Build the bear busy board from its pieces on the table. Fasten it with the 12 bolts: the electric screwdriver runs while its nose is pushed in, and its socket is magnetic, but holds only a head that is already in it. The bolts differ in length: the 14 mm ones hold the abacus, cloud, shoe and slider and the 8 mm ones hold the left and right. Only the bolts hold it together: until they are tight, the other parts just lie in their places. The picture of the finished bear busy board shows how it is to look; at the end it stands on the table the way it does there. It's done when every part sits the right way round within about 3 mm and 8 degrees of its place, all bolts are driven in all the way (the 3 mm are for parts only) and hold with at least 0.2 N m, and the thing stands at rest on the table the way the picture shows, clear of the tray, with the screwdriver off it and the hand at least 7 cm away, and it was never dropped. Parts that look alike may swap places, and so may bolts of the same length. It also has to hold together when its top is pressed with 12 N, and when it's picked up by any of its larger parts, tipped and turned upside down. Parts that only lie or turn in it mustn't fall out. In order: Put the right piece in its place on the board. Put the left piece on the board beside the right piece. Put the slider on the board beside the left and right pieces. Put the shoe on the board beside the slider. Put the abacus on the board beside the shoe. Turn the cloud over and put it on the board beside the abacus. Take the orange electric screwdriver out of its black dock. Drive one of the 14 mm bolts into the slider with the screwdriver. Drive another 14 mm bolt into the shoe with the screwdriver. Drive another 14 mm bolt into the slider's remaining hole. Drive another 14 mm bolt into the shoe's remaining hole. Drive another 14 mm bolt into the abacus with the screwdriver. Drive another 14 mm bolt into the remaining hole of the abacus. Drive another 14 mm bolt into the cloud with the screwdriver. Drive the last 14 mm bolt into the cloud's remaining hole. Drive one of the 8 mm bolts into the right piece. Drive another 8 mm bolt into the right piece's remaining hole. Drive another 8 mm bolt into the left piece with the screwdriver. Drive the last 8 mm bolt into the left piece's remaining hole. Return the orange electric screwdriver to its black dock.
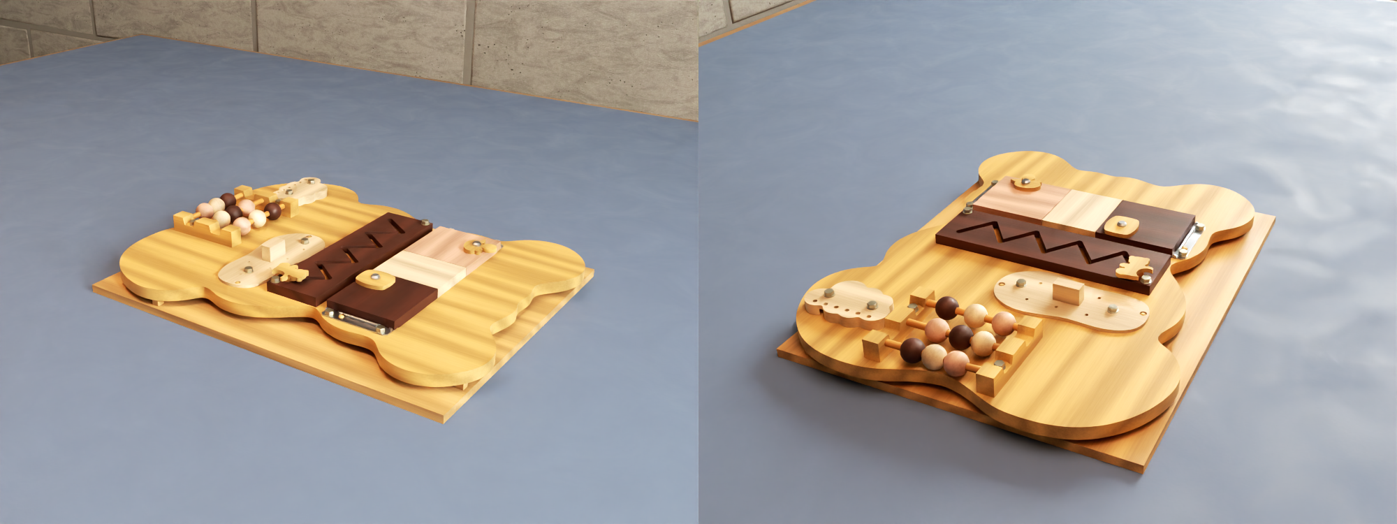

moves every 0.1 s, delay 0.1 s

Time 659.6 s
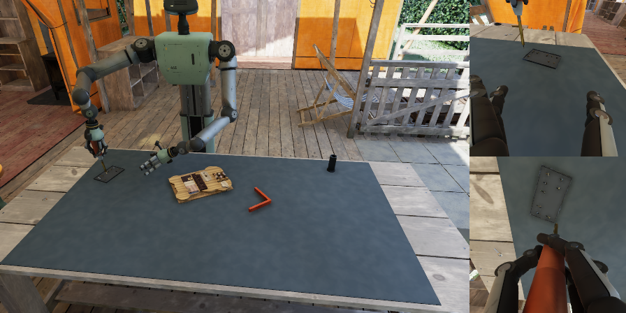C531 R318698594494600495600506498027t500486644i523493644m500530646r477498645e297614664 L377722612410542509510500599126t500576645i523398630m500426647r477398629e493670657

hold
hold
hold
hold
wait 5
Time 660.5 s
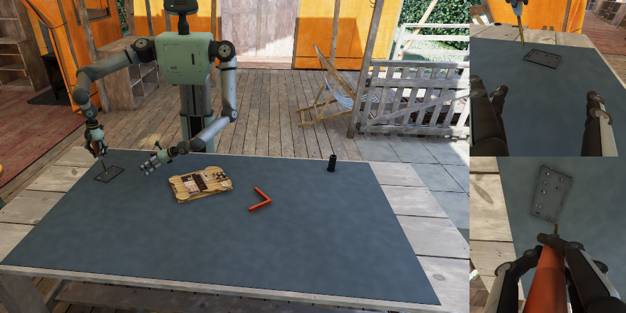C531 R318698594494600495600506498027t500486644i523493644m500530646r477498645e297614664 L377722612410542509510500599126t500576645i523398630m500426647r477398629e493670657

hold
hold
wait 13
B500502500
B500508500
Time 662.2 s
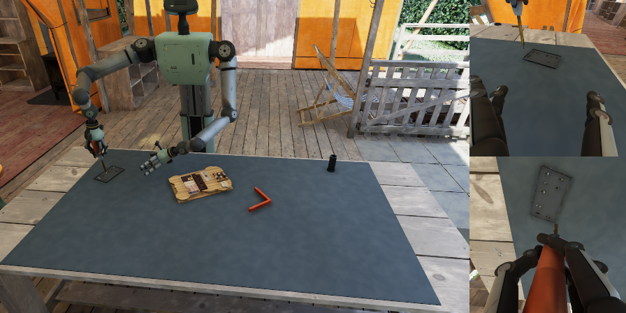C531 R318698594494600495600506498027t500486644i523493644m500530646r477498645e297614664 L377722612410542509510500599126t500576645i523398630m500426647r477398629e493670657

B500516500
B500524500
B500531500
B500538500
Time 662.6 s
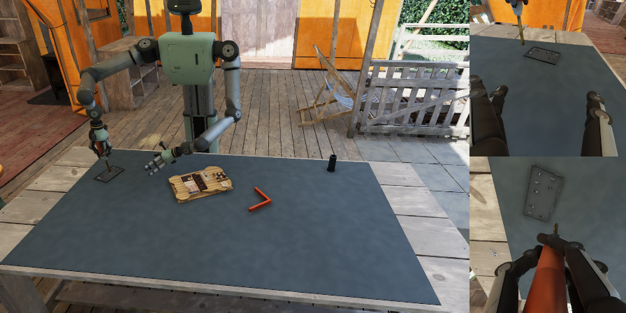C531 R328698593494600495600506498027t500486644i523493644m500530646r477498645e307614662 L387722611410542509510500599126t500576645i523398630m500426647r477398629e503670656

B500545500
B499550499
B499555499
B500560500
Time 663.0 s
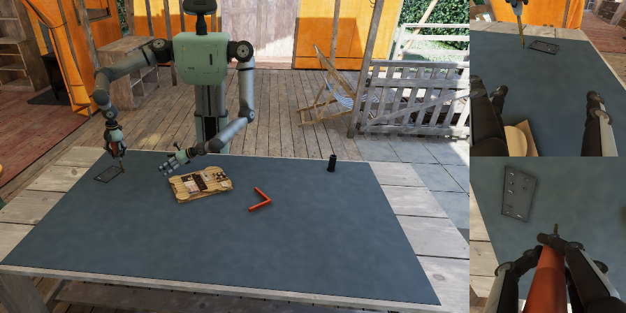C531 R349698591494600495600506498027t500486644i523493644m500530646r477498645e328614661 L409722609410542510511500599126t500576645i523398630m500426647r477398629e525670654

B500564500
B500566500
B500568500
B499570500
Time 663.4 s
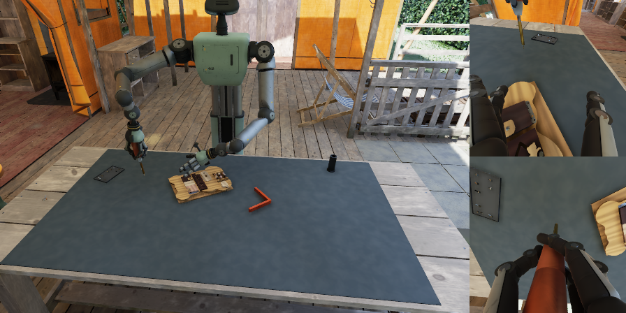C531 R379698588494600495600506498027t500486644i523493644m500530646r477498645e357614658 L438722606410542510510500599126t500576645i523398630m500426647r477398629e553670650

B499571499
B500569499
B500568500
B499565500
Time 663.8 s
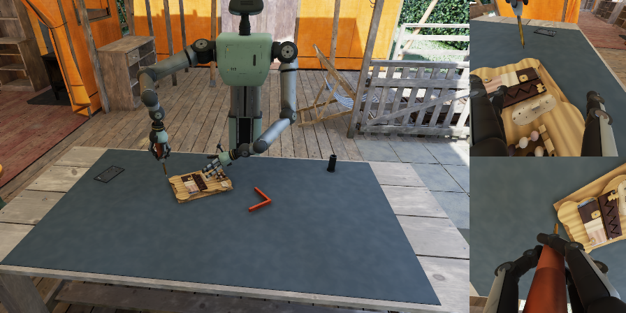C531 R409698585494600495600506498027t500486644i523493644m500530646r477498645e388614655 L469722603410542510511500599126t500576645i523398630m500426647r477398629e584670647

B499562500
B500558500
B500552500
B500547500
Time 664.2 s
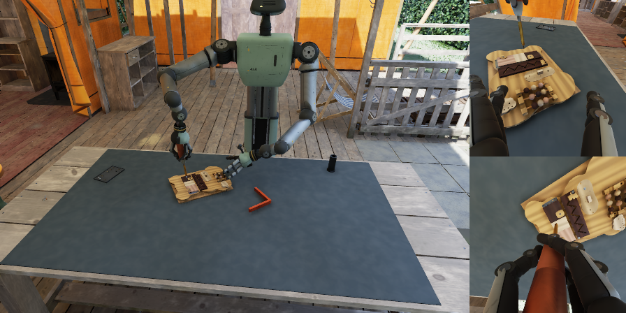C531 R435698582494600495600506498027t500486644i523493644m500530646r477498645e414614653 L494722601410542510511500599126t500576645i523398630m500426647r477398629e610670645

B500541499
B500535499
B500527500
Rr500499499 B500519500
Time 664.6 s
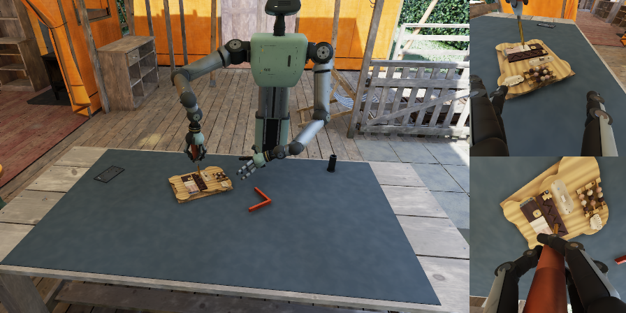C531 R451698581494600495600506498027t500486644i523493644m500530646r477498645e429614651 L510722599410542510511500599126t500576645i523398630m500426647r477398629e625670643

B500512500
hold
Rt500522489r500499500
hold
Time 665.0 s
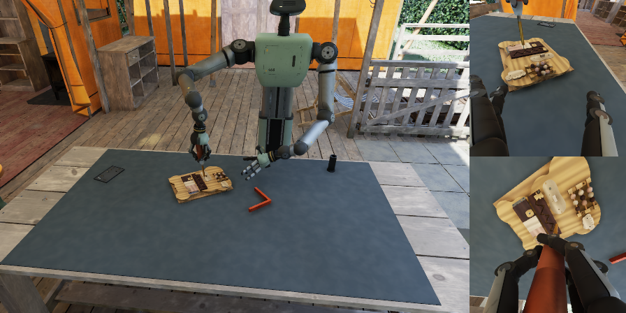C531 R454698581494600495600506498027t500486644i523493644m500530646r477498645e432614651 L513722599410542510511500599126t500576645i523398630m500426647r477398629e628670643

hold
hold
hold
hold
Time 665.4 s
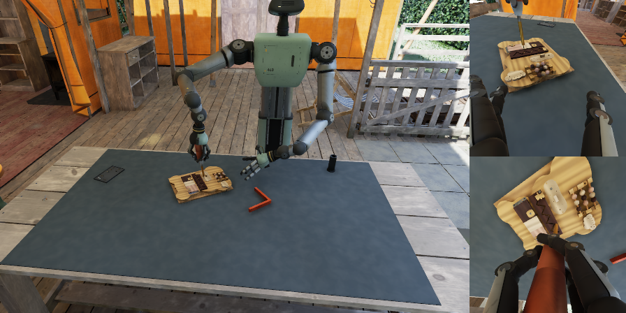C531 R453698581494600495600506498027t500486644i523493644m500530646r477498645e432614651 L513722599410542510511500599126t500576645i523398630m500426647r477398629e628670643

hold
hold
hold
hold
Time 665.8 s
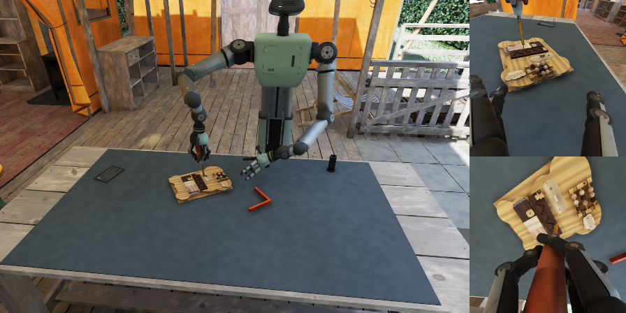C531 R453698581494600495600506498027t500486644i523493644m500530646r477498645e432614651 L513722599410542510511500599126t500576645i523398630m500426647r477398629e628670643

hold
hold
hold
hold
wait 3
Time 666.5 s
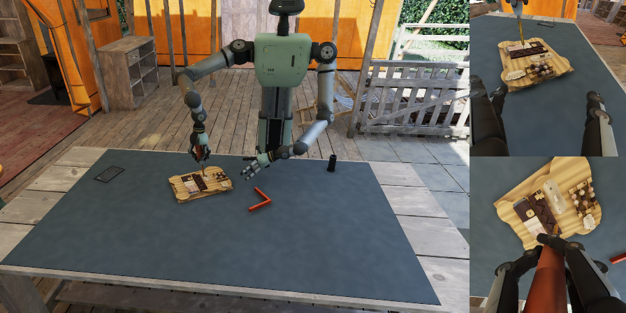C531 R453698581494600495600506498027t500486644i523493644m500530646r477498645e432614651 L513722599410542510511500599126t500576645i523398630m500426647r477398629e628670643

hold
hold
hold
hold
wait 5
